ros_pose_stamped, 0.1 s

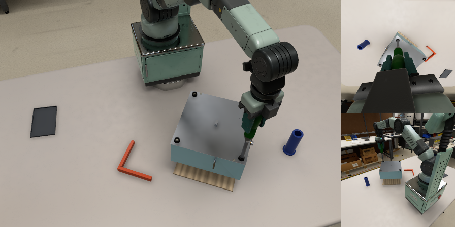R 603 73 379, 0 0 -100, 21 -98 0, 34. Camera 1046 -285 1085, -60 17 -78, 27 96 0
pose: {position: {x: 0.6026, y: 0.0728, z: 0.3787}, orientation: {x: 0.994, y: 0.105, z: 0.000, w: 0.002}}
gripper: {position: 0.0341}

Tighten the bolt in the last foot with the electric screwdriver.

pose: {position: {x: 0.6028, y: 0.0728, z: 0.3797}, orientation: {x: 0.994, y: 0.105, z: 0.001, w: 0.002}}
gripper: {position: 0.0000}
